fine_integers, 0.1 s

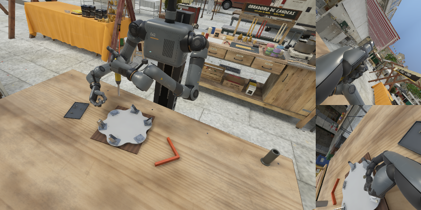R 524 -152 91, 4 98 -17, 89 -11 -44, 0, tips 17 40 107, 24 53 109, 6 44 68, -13 41 61. L 436 -111 371, -69 -71 15, -72 68 -14, 0, tips 70 -93 79, 24 -38 70, 6 -37 69, -12 -33 65. Camera 1036 405 690, -72 -30 -63, -46 88 11
52418,-15215,9088,-15637,-9260,-8316,0,1742,4012,10735,2446,5287,10866,560,4364,6839,-1334,4146,6103,43554,-11051,37135,4704,-13903,7683,0,6966,-9337,7938,2415,-3782,7032,560,-3658,6907,-1250,-3314,6509

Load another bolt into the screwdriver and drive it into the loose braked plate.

50191,-12003,10012,-13416,-9385,-7681,0,1822,4214,10618,2447,4898,10580,560,4363,6848,-1335,4145,6111,43494,-10982,37163,4743,-14008,7678,0,6693,-9470,7894,2416,-3919,6611,560,-3926,6351,-1254,-3579,5988
